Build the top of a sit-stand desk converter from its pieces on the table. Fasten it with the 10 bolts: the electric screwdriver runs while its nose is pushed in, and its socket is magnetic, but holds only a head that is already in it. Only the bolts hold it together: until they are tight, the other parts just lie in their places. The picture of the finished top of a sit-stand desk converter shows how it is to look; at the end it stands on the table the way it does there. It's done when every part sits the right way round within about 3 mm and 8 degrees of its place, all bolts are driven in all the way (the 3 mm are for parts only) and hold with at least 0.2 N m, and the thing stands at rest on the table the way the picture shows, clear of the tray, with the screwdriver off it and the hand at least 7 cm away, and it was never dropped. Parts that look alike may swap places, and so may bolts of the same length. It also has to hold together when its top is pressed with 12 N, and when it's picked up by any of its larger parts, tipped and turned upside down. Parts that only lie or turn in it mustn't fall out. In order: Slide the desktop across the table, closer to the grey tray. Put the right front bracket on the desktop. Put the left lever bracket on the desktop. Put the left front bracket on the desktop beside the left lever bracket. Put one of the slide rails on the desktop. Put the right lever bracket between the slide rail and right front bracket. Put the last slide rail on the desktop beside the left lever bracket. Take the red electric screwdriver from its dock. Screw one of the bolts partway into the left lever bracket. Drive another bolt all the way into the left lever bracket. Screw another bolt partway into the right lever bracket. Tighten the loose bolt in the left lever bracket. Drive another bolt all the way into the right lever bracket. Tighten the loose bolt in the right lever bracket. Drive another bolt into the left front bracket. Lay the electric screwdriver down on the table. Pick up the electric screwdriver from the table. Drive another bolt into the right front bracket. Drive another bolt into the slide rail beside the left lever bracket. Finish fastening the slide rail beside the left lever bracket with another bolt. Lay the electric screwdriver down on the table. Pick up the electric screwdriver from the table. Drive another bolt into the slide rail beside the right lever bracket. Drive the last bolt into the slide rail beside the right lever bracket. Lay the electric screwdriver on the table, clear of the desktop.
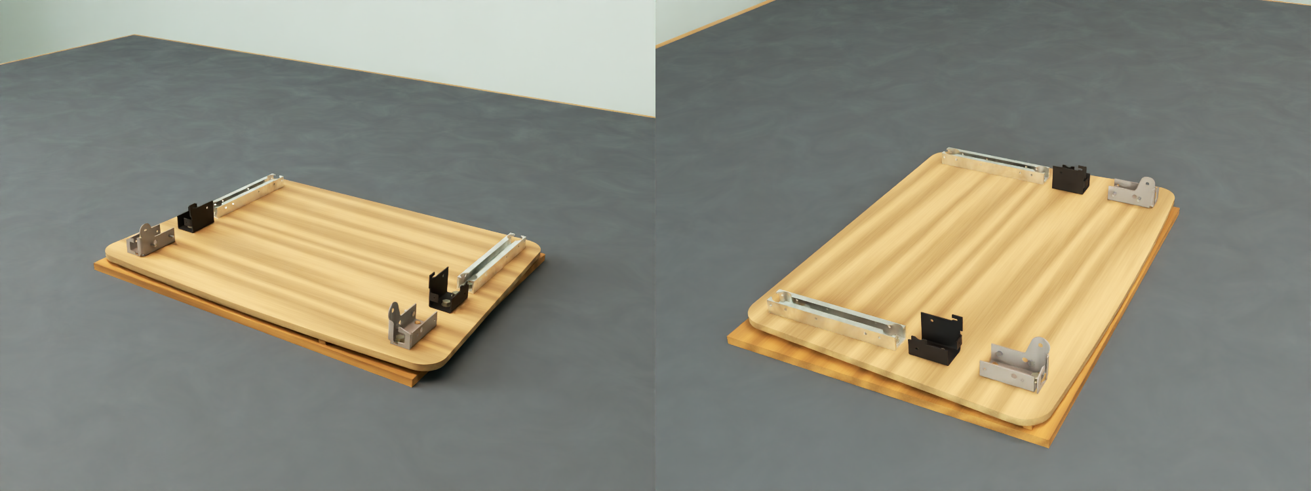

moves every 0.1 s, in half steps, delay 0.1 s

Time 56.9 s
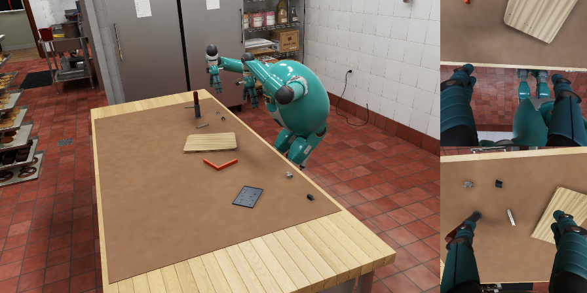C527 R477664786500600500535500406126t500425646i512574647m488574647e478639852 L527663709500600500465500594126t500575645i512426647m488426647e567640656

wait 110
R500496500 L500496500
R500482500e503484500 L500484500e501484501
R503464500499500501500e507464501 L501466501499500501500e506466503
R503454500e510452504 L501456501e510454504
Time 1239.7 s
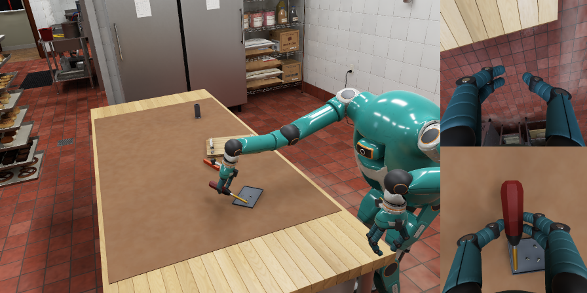C527 R486710570474594521547494588024t500479645i512520646m488520646e563667599 L611695449500600500600500507029t500524645i512478646m488477646e684626437

R500442568504488513500
R503464590506484517500
R506478602507484518500
R508478603509484520500e512550607
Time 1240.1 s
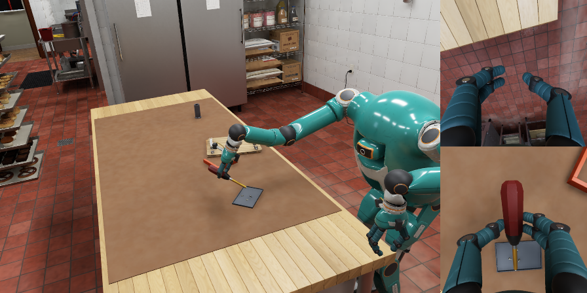C527 R486699586462590521539495592024t500479645i512520646m488520646e563679618 L611695449500600500600500507029t500524645i512478646m488477646e684626437

R508476603507482521500
R508476603506480523500
R508476600506482523500
R508480598506482523500
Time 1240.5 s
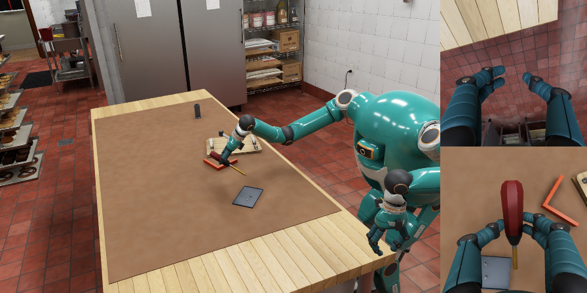C527 R488694609445581519526496596024t500479645i512520646m488520646e569687642 L611695449500600500600500507029t500524645i512478646m488477646e684626437

R510480595503482523500e549520604
R515480590503482523500
R517480588503480523500
R519484586502480524500
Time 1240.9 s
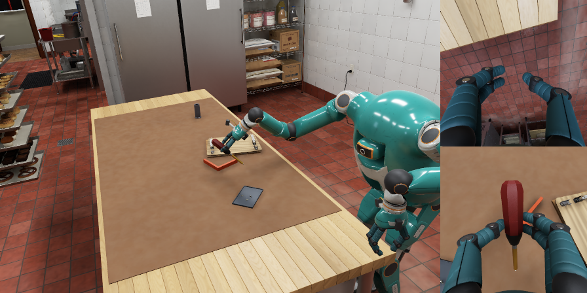C527 R490689629429570512513496599024t500479645i512520646m488520646e581692663 L611695449500600500600500507029t500524645i512478646m488477646e684626436

R520484585499482524500
R523484582500482523500
R524484578500482523500e582508567
R524486575499482521500
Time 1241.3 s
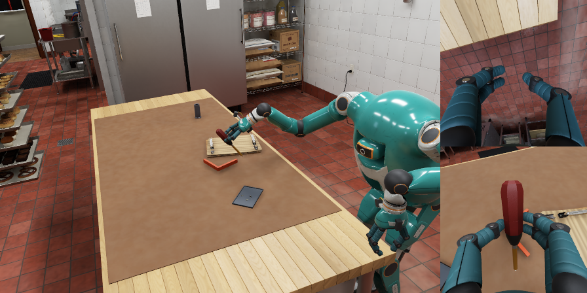C527 R495686647417556501499497600024t500479645i512520646m488520646e599695679 L611695449500600500600500507029t500524645i512478646m488477646e684626437

R526486571499482521500
R527490564497484520500
R529492559496486518500
R527494555496486518500
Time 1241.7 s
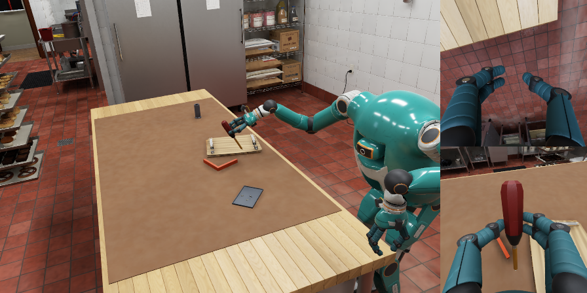C527 R500683661410543489486498599024t500479645i512520646m488520646e616697688 L611695449500600500600500507029t500524645i512478646m488477646e684626437

R527494552497486517500
R527494549496488516500
R529494548494488514500
R528496545496488513500
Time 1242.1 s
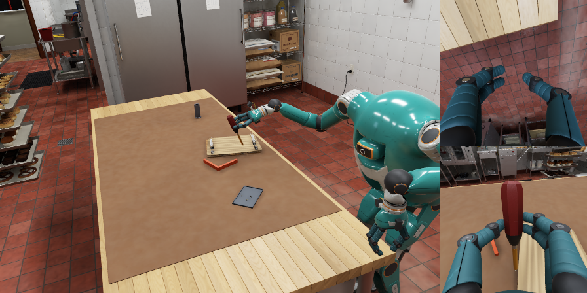C527 R506681672407531478477498597024t500479645i512520646m488520646e629696692 L611695449500600500600500507029t500524645i512478646m488477646e684626437

R531496542497490514500
R531498542496490513500m500482494
R534498545496488513500
R537498548494486514500
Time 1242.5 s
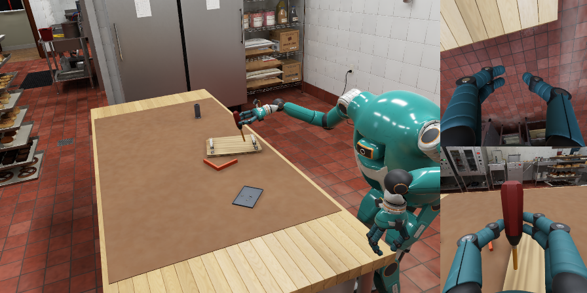C527 R513680682407521470469499595024t500479645i512520646m488520646e638696694 L611695449500600500600500507029t500524645i512478646m488477646e684626437

R538500549493486516500
R538498552493486516500
R543498554493486516500m500482493
R547498555493486516500
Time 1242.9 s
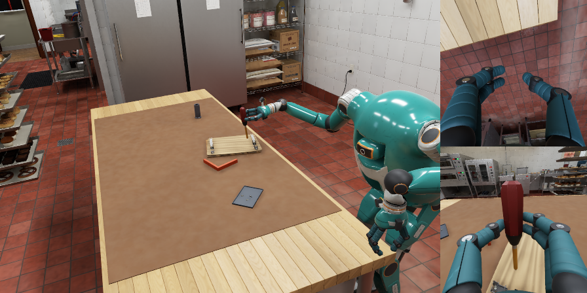C527 R522680693409509459459499591024t500479645i512520646m488520647e640701690 L611695449500600500600500507029t500524645i512478646m488477646e684626437

R546500554493486516500
R541502546494488514500
R528508531496492510500
R516512515497494506500
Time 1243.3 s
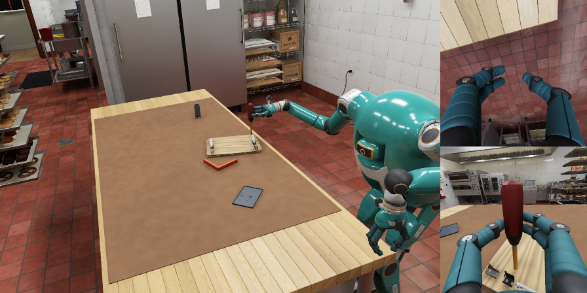C527 R531680704413497451451498587024t500479645i512520646m488520646e639702688 L611695449500600500600500507029t500524645i512478646m488477646e684626437

R506510506
R501504501
hold
hold
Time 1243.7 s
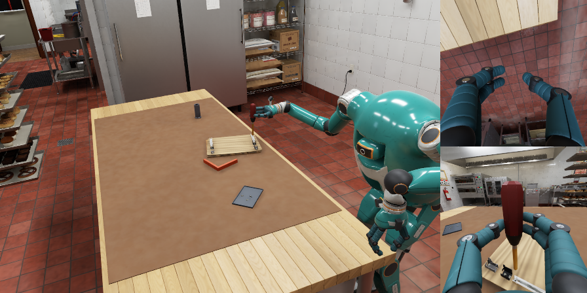C527 R533682705414495449449498586024t500479645i512520646m488520646e639702688 L611695449500600500600500507029t500524645i512478646m488477646e684626437

hold
hold
hold
hold
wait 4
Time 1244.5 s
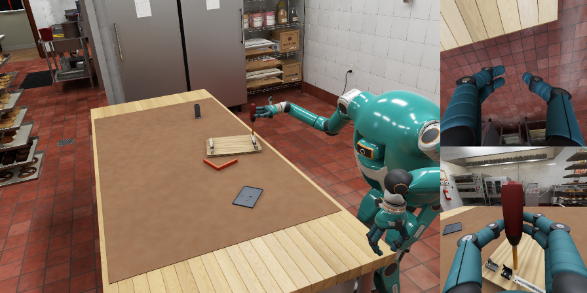C527 R533682705414495449449498586024t500479645i512520646m488520646e639702688 L611695449500600500600500507029t500524645i512478646m488477646e684626437

hold
hold
hold
hold
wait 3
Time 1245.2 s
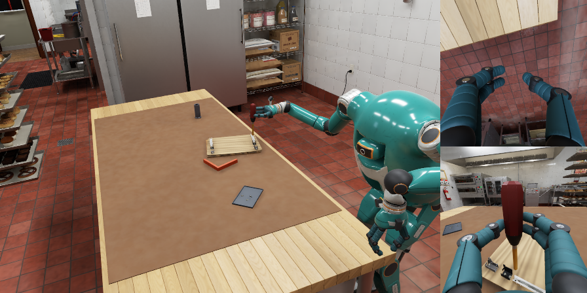C527 R533682705414495449449498586024t500479645i512520646m488520646e639702688 L611695449500600500600500507029t500524645i512478646m488477646e684626437

hold
hold
hold
hold
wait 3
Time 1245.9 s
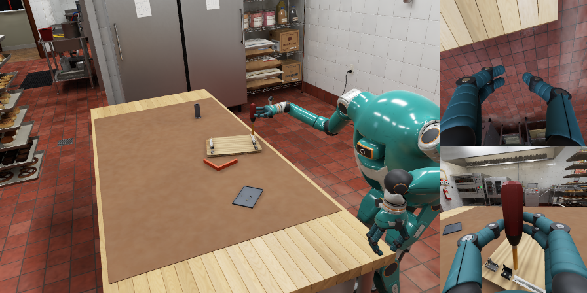C527 R533682705414495449449498586024t500479645i512520646m488520646e639702688 L611695449500600500600500507029t500524645i512478646m488477646e684626437

hold
hold
hold
hold
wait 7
